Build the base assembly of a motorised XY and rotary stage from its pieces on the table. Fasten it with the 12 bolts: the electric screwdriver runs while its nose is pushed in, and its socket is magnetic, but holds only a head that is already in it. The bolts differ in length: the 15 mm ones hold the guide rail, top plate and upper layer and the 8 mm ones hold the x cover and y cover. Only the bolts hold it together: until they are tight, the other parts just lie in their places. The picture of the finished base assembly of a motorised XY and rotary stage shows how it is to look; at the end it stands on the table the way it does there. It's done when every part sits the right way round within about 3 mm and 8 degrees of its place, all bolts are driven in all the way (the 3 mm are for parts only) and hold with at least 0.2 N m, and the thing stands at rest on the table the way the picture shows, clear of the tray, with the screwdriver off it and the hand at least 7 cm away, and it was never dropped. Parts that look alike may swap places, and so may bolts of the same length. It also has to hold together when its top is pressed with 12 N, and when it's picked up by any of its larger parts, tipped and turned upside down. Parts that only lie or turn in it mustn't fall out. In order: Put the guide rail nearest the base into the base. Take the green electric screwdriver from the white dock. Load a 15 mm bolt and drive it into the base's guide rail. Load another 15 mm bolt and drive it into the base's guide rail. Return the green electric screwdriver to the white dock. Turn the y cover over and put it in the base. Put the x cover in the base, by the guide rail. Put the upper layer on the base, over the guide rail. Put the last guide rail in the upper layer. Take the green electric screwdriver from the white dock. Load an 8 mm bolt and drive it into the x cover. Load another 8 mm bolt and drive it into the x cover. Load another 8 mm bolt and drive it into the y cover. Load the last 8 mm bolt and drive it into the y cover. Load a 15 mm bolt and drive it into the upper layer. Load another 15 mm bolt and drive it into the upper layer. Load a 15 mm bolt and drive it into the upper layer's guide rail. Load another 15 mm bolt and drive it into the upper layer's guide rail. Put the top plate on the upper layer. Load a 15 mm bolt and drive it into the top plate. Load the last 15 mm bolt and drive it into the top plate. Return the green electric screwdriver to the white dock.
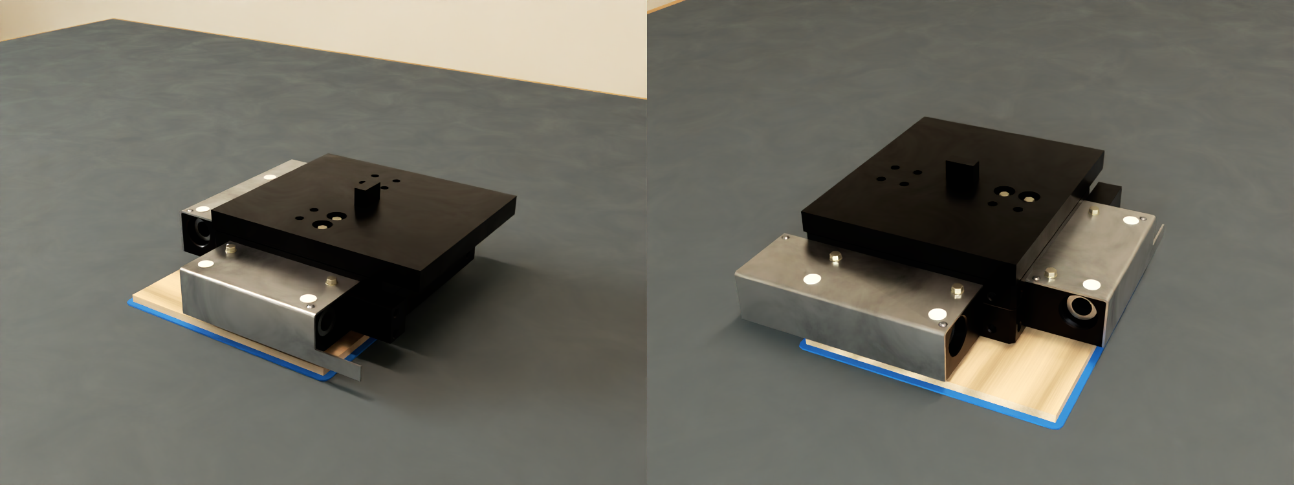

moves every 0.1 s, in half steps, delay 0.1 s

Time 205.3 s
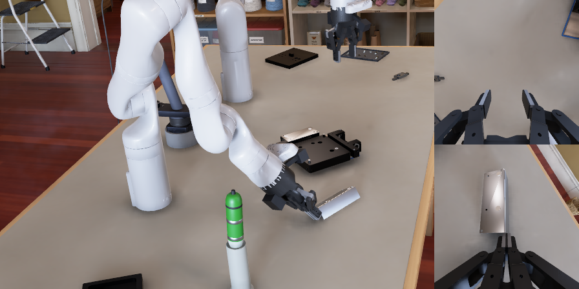C526 R533711572559579513559468426000e467575536 L576676726499600500417499444054e532546768

hold
hold
R500500500
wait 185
R500498500
R500500500
hold
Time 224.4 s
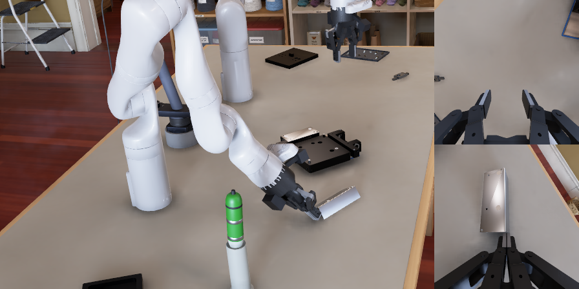C526 R533711571559580513559468426000e467575536 L576676726499600500417499444054e532546768

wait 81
R499498498 L499498498
R497494497 L499496492498504501460
R493484492 L497488475496510500460
R490476491503504503500 L496486456492518501460
